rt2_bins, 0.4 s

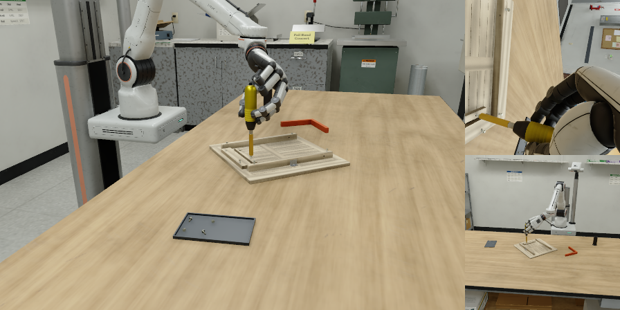R 606 -345 913, -30 -73 -62, 94 -34 -5, 25, tips 22 41 177, 34 90 179, 9 85 178, -14 61 80, -31 59 72. Base. Camera 857 -1341 1167, -28 90 -34, 96 29 -1

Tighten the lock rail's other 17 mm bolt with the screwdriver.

0 127 128 127 128 128 128 236 128 128 128 128 128 128 128 128 128 128 128 128 128 128 128 128 128 128
